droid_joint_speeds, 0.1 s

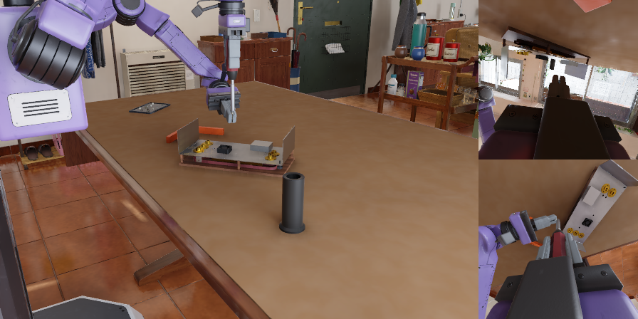R joints 148 -11 21 77 22 -83 61, 534 -44 997, -1 0 -100, -22 -98 0, 28. L joints 109 7 22 73 73 -76 69, 537 -25 844, -20 -92 -35, 98 -22 0, 2. Torso joints 656. Base. Camera -7 -1072 1155, 45 82 -35, 88 -48 -2

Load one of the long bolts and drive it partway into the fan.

[-0.08, 0.08, 0.13, -0.01, -0.19, 0.03, 0.11, 1.00, 0.00, 0.00, 0.00, 0.00, 0.00, 0.00, 0.00, 1.00, -0.001, 0.000, 0.000, 0.00]
